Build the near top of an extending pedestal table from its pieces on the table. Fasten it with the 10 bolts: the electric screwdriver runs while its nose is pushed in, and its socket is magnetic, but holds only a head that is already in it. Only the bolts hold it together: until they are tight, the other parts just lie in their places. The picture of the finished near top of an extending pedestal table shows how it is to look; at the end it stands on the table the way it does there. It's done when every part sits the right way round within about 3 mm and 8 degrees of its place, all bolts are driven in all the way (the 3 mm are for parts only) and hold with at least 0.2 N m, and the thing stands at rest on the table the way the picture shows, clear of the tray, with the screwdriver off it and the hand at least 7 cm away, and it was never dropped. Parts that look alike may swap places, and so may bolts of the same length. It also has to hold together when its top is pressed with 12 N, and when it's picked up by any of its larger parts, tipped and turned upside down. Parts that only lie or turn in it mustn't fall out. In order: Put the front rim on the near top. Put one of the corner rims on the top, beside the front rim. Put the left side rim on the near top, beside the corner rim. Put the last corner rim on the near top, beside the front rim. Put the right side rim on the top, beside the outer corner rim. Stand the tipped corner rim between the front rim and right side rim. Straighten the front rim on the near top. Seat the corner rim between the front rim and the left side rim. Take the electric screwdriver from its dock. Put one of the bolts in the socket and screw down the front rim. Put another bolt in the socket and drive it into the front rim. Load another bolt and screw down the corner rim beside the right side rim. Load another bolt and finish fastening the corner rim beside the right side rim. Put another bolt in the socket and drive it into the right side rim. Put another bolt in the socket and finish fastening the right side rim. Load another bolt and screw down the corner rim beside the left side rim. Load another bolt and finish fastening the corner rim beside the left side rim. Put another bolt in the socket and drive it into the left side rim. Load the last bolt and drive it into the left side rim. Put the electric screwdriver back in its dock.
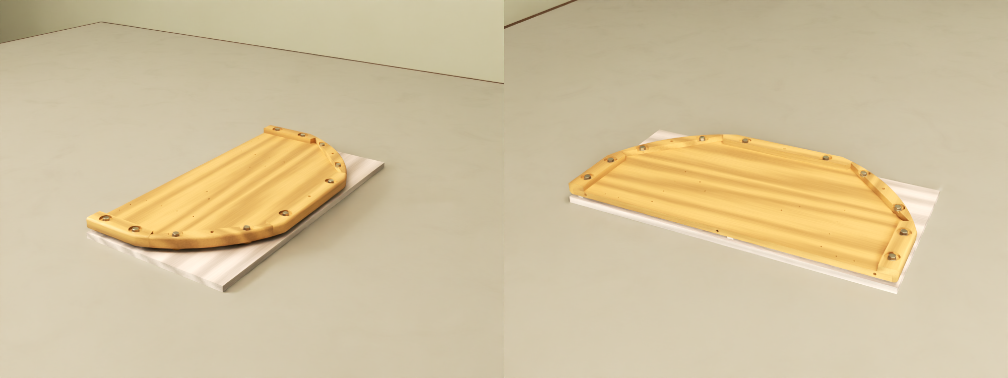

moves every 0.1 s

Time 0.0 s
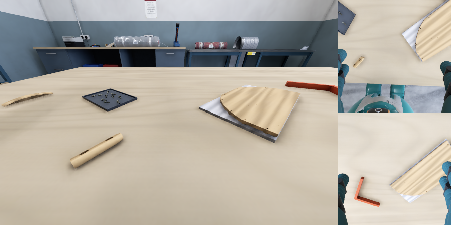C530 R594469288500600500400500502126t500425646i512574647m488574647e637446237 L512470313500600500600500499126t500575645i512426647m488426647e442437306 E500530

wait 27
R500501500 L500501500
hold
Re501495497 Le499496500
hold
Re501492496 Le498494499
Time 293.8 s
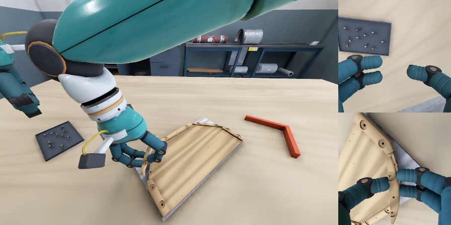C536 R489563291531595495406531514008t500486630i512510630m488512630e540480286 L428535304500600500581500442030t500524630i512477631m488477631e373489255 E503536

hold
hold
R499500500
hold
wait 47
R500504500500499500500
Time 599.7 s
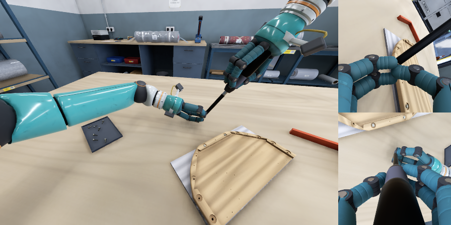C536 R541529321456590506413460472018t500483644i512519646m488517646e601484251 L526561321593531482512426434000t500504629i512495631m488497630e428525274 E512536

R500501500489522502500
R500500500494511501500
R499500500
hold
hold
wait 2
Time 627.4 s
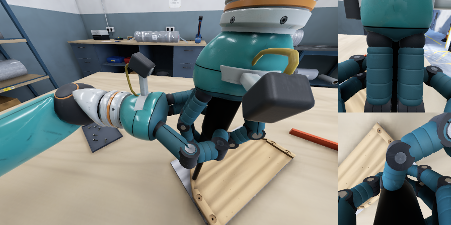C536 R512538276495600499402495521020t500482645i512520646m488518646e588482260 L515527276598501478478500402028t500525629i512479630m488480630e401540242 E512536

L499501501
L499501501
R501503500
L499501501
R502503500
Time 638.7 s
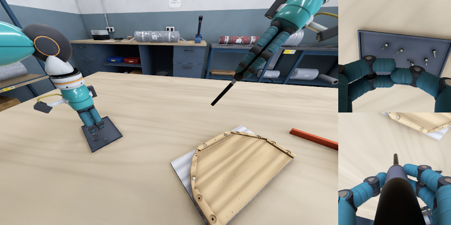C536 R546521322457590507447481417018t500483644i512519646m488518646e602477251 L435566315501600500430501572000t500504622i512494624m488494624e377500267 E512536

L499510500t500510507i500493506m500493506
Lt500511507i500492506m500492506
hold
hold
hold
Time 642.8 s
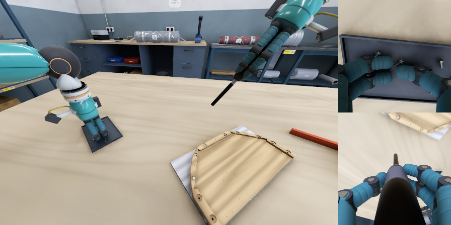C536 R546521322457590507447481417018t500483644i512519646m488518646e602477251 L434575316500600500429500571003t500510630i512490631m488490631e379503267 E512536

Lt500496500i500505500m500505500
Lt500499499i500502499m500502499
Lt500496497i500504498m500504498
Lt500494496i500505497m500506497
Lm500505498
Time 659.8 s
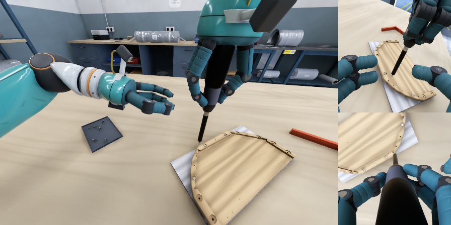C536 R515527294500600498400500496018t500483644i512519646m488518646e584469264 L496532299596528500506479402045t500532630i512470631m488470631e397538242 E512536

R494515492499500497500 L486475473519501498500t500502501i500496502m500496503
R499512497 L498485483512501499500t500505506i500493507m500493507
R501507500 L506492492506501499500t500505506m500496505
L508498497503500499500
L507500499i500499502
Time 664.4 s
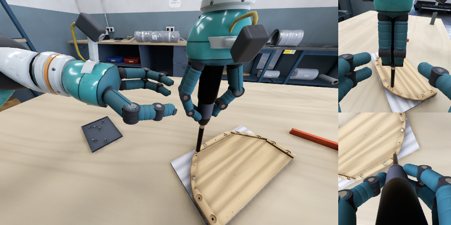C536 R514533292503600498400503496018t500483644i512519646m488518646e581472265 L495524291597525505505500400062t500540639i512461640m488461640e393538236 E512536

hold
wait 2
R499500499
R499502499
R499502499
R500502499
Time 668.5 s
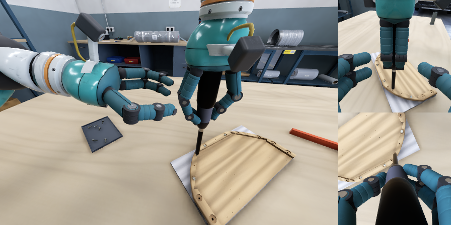C536 R513535292503600498400503496018t500483644i512519646m488518646e581473265 L495524291597525505505500400062t500540639i512461640m488461640e393538236 E512536

R499500500
hold
R500500500
R500500500
hold
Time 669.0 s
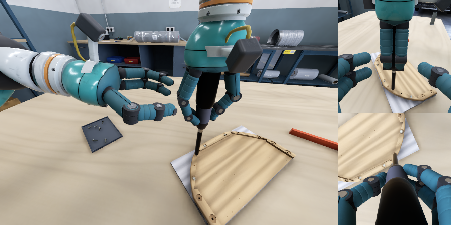C536 R513535292503600498400503496018t500483644i512519646m488518646e581473265 L495524291597525505505500400062t500540639i512461640m488461640e393538236 E512536

R500500500
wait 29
R500499500
hold
R501498500
hold
hold
hold
R500500500
R500501500
hold
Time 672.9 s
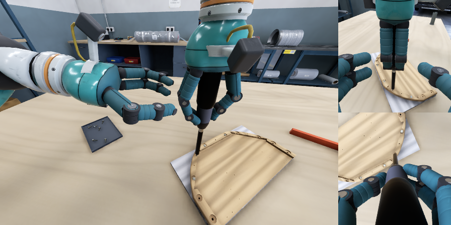C536 R513535292503600498400503496018t500483644i512519646m488518646e581473265 L495524291597525505505500400062t500540639i512461640m488461640e393538236 E512536

R500500500
hold
R500500499
hold
hold
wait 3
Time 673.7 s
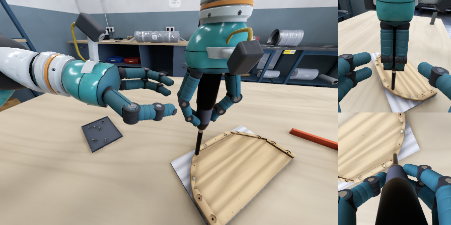C536 R513535291503600498400503496018t500483644i512519646m488518646e581474265 L495524291597525505505500400062t500540639i512461640m488461640e393538236 E512536

hold
hold
hold
hold
hold
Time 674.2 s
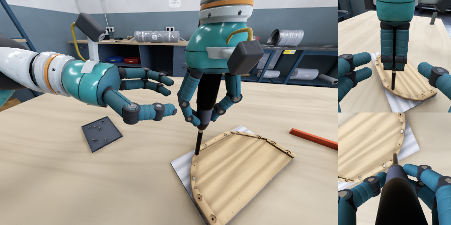C536 R513535291503600498400503496018t500483644i512519646m488518646e581474265 L495524291597525505505500400062t500540639i512461640m488461640e393538236 E512536

hold
hold
hold
hold
hold
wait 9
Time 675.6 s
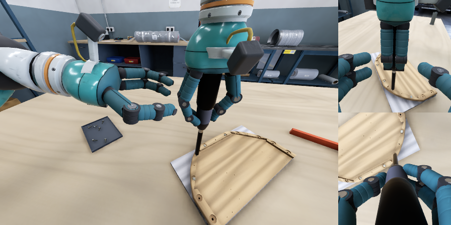C536 R513535291503600498400503496018t500483644i512519646m488518646e581474265 L495524291597525505505500400062t500540639i512461640m488461640e393538236 E512536

R500500500
R500501500
R500501500
R500501500
R500501500
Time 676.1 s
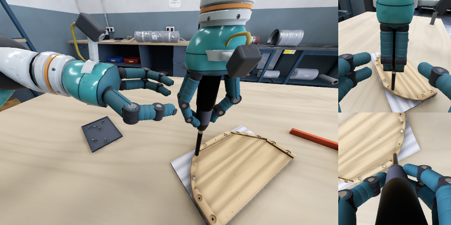C536 R513536292503600498400503496018t500483644i512519646m488518646e581474265 L495524291597525505505500400062t500540639i512461640m488461640e393538236 E512536

hold
R500500500
R500501500
hold
R500501499
hold
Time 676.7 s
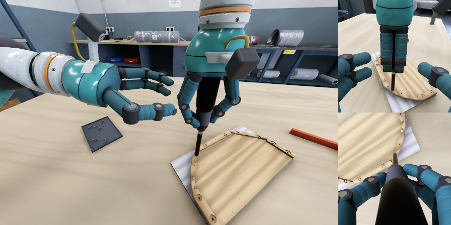C536 R513537292503600498400503496018t500483644i512519646m488518646e581474265 L495524291597525505505500400062t500540639i512461640m488461640e393538236 E512536

hold
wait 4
Rt500525487i500474488m500479491
Rt500521490i500478490m500483493 L505500501500500498500
Rt500518493i500480492m500485495 L511501502500500496500t500499499i500500499m500500499
Rt500516493i500482492m500487495 L519502501500500494500
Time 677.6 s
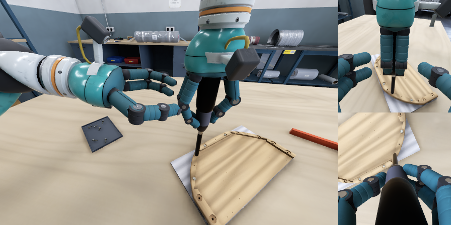C536 R513537292503600498400503496019t500483644i512519646m488518646e581474265 L498525291597522505505500400062t500540639i512461640m488461640e395540236 E512536

Rt500515494i500483493m500488496 L525503501501500493500t500499500i500501500m500501500
Rt500514494m500489496 L527503501501500492500t500500499i500500499m500501499
Rt500514495i500484494 L526503501500500491500t500499498i500504496m500504496
Rt500513495m500490497 L523503501500500492500t500496493i500505493m500505493
L520502501501500493500t500492492i500505493m500504493
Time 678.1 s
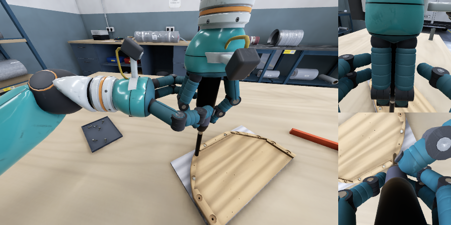C536 R513537292503600498400503496019t500482645i512519646m488518646e581474265 L510526291600508504504500400058t500539637i512464637m488464637e408545234 E512536

Ri500485495 L515502501500500495500t500491494i500504495m500504495
Rt500513496 L510501501500500496500t500499498i500504497m500504497
Rt500512496m500491497 L505500500t500501499i500504499m500505499
Lt500501500
Lt500498499m500502500
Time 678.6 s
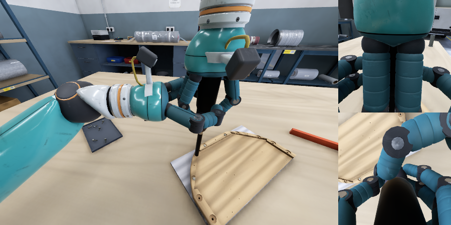C536 R513537292503600498400503496020t500482645i512519646m488518646e581474265 L516526291600500504504500400045t500533630i512470631m488471631e413547233 E512536

R500501501 Lt500497500i500504500m500504500
Lt500497500i500505500m500505500
Ri500486495 Lt500494500i500505500m500505500
Li500505500m500505500
Li500505500m500505500
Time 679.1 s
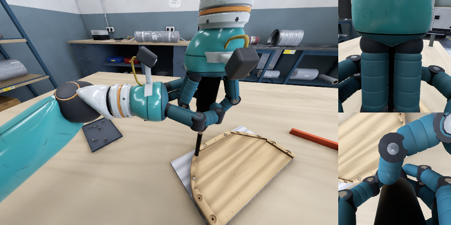C536 R513537292503600498400503496020t500482645i512519646m488518646e581474265 L516526291600501504504500400035t500528629i512476631m488476631e413547233 E512536

Lt500497500i500505500m500501500
Lt500497500i500499500m500499500
Lt500500499i500501499m500502499
Lt500497498i500504498m500506498
Lt500494497i500508497m500509497
Lt500493497i500508497m500509497
Lt500492497i500509497m500509497
L500500500t500492497
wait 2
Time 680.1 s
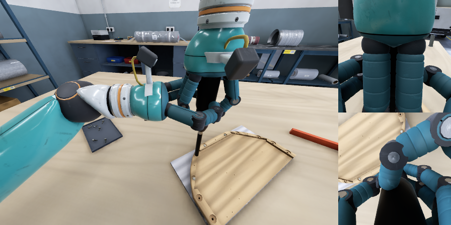C536 R513537292503600498400503496020t500482645i512519646m488518646e581474265 L516526291600501504504500400027t500524629i512480630m488480631e413547233 E512536

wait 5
R500501500 L500501500
R500502500 L500502500
R500503500 L500503500
R500504500
L500502500
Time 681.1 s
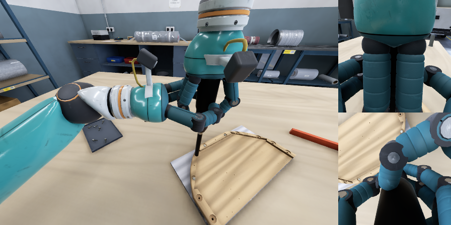C536 R513537291503600498400503496020t500482645i512519646m488518646e581475265 L516527291600501504504500400027t500524629i512480630m488480631e413547233 E512536

L500502500
R501502500
hold
R501502501 Li500507497
L499502500
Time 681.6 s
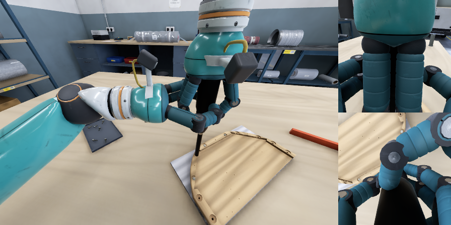C536 R513538292503600498400503496020t500482645i512519646m488518646e581475265 L516527291600501504504500400027t500524629i512480630m488480631e413547233 E512536

hold
R501502501
hold
R501502502
hold
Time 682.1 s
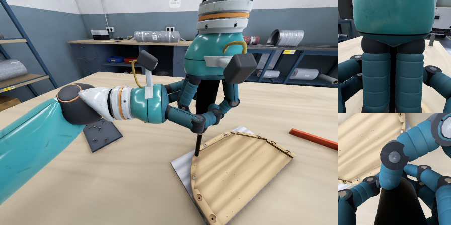C536 R513538292503600498400503496020t500482645i512519646m488518646e581475265 L516528291600501504504500400027t500524629i512480630m488480631e413547233 E512536

R501502501t500513495
hold
hold
R501502501 L500501500
R501503501
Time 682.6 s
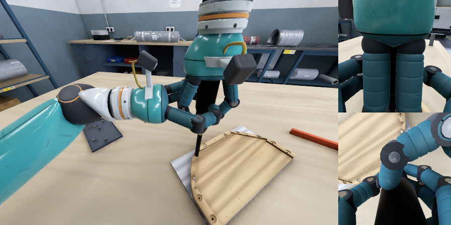C536 R513538292503600498400503496020t500482645i512519646m488518646e581475265 L516528291600501504504500400027t500524629i512480630m488480631e413547233 E512536

L499502500
hold
L500502500
hold
R501503502
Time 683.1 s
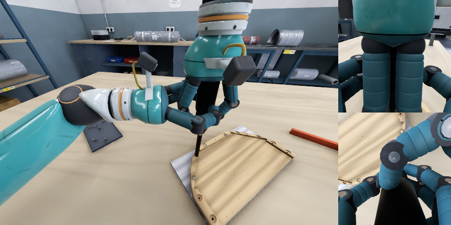C536 R513538292503600498400503496020t500482645i512519646m488518646e581475265 L516528291600501504504500400027t500524629i512480630m488480631e413547233 E512536

L499502499
hold
hold
hold
R500502502
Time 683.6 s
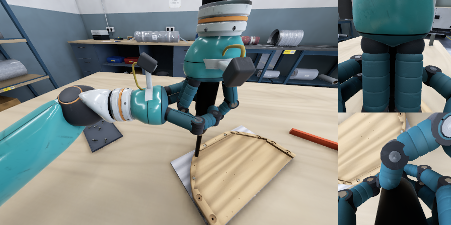C536 R513539292503600498400503496020t500482645i512519646m488518646e581475265 L516528291600501504504500400027t500524629i512480630m488480631e413547233 E512536

L500502500
R501502501
hold
hold
Lt500491495i500507498
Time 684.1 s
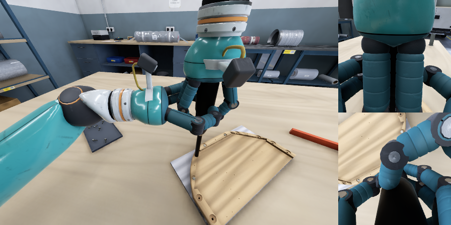C536 R513539291503600498400503495020t500482645i512519646m488518646e581476265 L516528291600501504504500400027t500524629i512480630m488480631e413547233 E512536

Lt500491496
hold
hold
Lm500508496
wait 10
Rt500519492i500481493m500487496 Lt500488495i500510496m500511495
R500501501t500529485i500474488m500479491 L500500501t500482491i500515493m500516492
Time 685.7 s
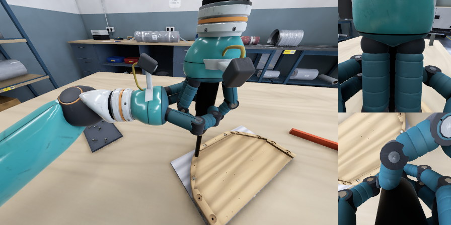C536 R513539291503600498400503496019t500482645i512519646m488518646e581476265 L516528291600501504504500400026t500523629i512481630m488480630e413547233 E512536

R500500501i500473488m500478491 Lt500489495i500509496m500510496
R500499500 L500499501t500499500i500501500m500502500
R501499500m500479491 L497499501t500502500i500498500m500499500
R504500501500500503500 L493500500500500502500t500503500i500497500m500497500
R507501501499500505500 L486500500500499505500t500500499i500499500m500499500e489497499
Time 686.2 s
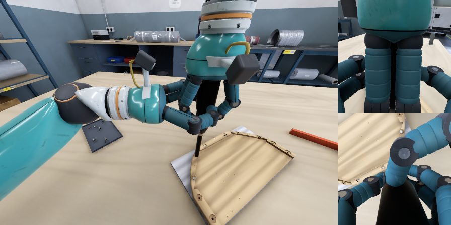C536 R514538292500600497400500496018t500483644i512519646m488517646e582475265 L515528291600503504504500400032t500527630i512477631m488478631e412546233 E512536

R512502502499500508500 L475499500499499508500t500500499i500499499m500499499
R515502502499500511500 L470497500499500510500t500508501i500492500m500491500
R517503501500500513500 L473497499500501509500t500511507i500486507m500486507
R519504501499501515500 L476497498500500508500t500515510i500487507m500485508
R518505500499500514500 L485498498499500506500t500508508i500490508m500490508
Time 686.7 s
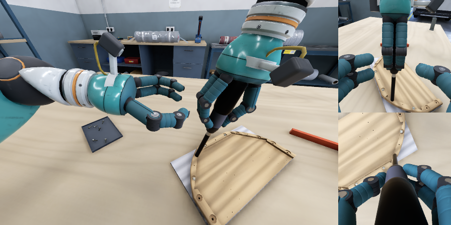C536 R521539292478598496403478496018t500483644i512519646m488517646e596480256 L501527291598519505505500400059t500539637i512463638m488463638e399542234 E512536

R517506500499500513500 L491499500t500503503
R514506501499500511500 L496500501500500501500
R511504501499500509500 Lt500499500
R508502501499500507500
R506501501500500504500
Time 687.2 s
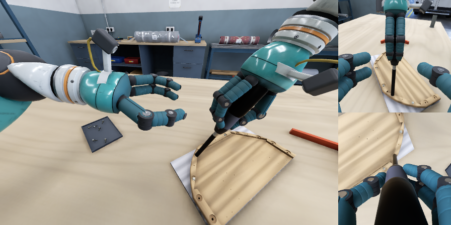C536 R527540292461592495408461496018t500483644i512519646m488517646e606484246 L499527291598521505505500400062t500540639i512461640m488461640e397541235 E512536

R503498500
R501496500t500529485
R500497500500500500500
Lt500501500
hold
R500499501
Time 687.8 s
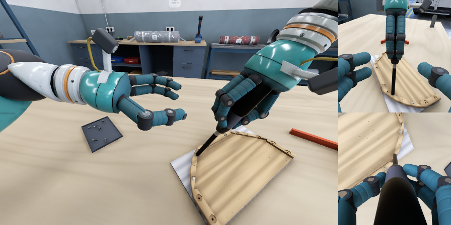C536 R527539292461592496408461496018t500483645i512519646m488517646e606484245 L499527291598521505505500400063t500540639i512461640m488461640e397541235 E512536

hold
hold
hold
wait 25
R500494500e501494501 L495500501496499502500
R500487501 L488501504491498504500
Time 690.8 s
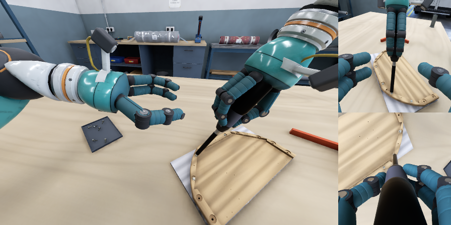C536 R527538292461592496408461496018t500483645i512519646m488517646e606483245 L497527291597523505506496400063t500540639i512461640m488461640e396540235 E512536

R504482509504494501500 L475503508484496508500
R510480518508486502500 L462505512476493512500
R517479530513478502500 L456505514471489514500
R521482538517471502500 L455504515470487515500
R522484540519469501500 L456504515471486516500
